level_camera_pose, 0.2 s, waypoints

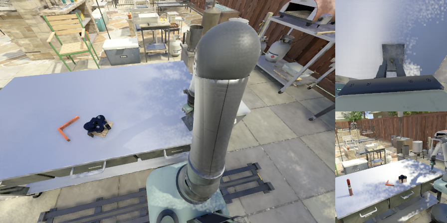R 142 589 426, 0 100 -1, 87 1 50, 22. Base. Head -13 52. Camera 652, 0 78 62, 100 0 0
R536647356500600499587501550022 B500500500 E500500

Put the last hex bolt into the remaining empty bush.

R536648356500600499587500550022
